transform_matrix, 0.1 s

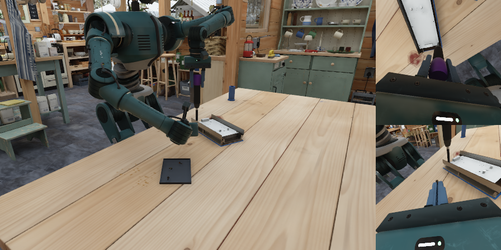R 419 -177 76, -51 81 -30, 84 54 4, 2. L 369 -1 208, 0 0 -100, -79 -62 0, 35. Base. Camera 939 -918 436, -52 77 -36, 83 56 0
right matrix: -0.192 0.841 -0.505 0.419 0.231 0.539 0.810 -0.177 0.954 0.039 -0.298 0.076; gripper: 0.002
left matrix: 0.616 -0.788 0.004 0.369 -0.788 -0.616 0.001 -0.001 0.002 -0.003 -1.000 0.208; gripper: 0.035
base: 0.000 0.000 0.000

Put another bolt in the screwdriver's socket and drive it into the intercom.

right matrix: -0.117 0.865 -0.487 0.414 0.200 0.501 0.842 -0.170 0.973 0.001 -0.232 0.079; gripper: 0.000
left matrix: 0.615 -0.788 0.001 0.369 -0.788 -0.615 0.002 0.000 -0.001 -0.002 -1.000 0.203; gripper: 0.000
